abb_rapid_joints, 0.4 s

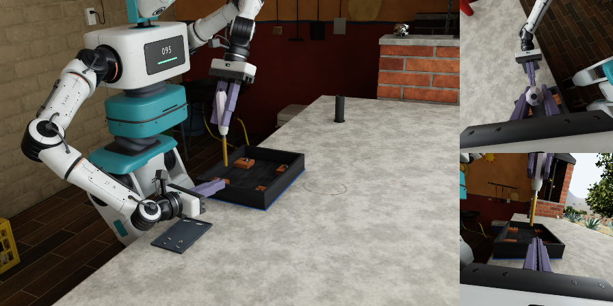R joints 44 65 -85 83 2 60 -132, 432 -189 81, 21 97 -8, 98 -21 0, 2. L joints 119 2 -112 81 -40 57 140, 420 -142 254, -10 -41 -91, -98 22 1, 28. Torso joints 334. Base. Camera 1050 -1151 637, -48 80 -38, 87 49 -5
T_ROB_R: MoveAbsJ [44.0,64.7,-84.6,82.5,2.4,60.1,-131.9], vmax, fine, tool0;
T_ROB_R: g_MoveTo 1.8;
T_ROB_L: MoveAbsJ [119.3,2.1,-111.6,80.7,-40.4,57.1,140.2], vmax, fine, tool0;
T_ROB_L: g_MoveTo 28.3;
Set_torso [334.4];
Set_base [0.0,0.0,0.0];

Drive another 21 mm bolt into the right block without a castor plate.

T_ROB_R: MoveAbsJ [44.0,64.7,-84.6,82.6,2.4,60.1,-131.9], vmax, fine, tool0;
T_ROB_R: g_MoveTo 0.4;
T_ROB_L: MoveAbsJ [116.7,-7.1,-110.7,68.9,-39.8,59.1,139.7], vmax, fine, tool0;
T_ROB_L: g_MoveTo 0.0;
Set_base [0.0,-0.1,0.0];
